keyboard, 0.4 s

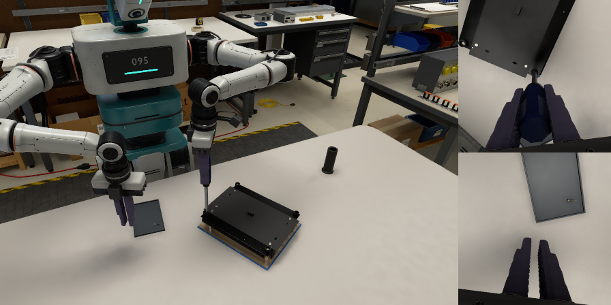R -280 686 641, -1 100 0, 100 1 -4, 11. L -56 571 711, 0 100 0, -8 0 -100, 29. Base. Camera 782, 1 57 82, 100 -2 0

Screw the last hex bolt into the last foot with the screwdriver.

R> a2 f7 w6 q17 z10 L> x29
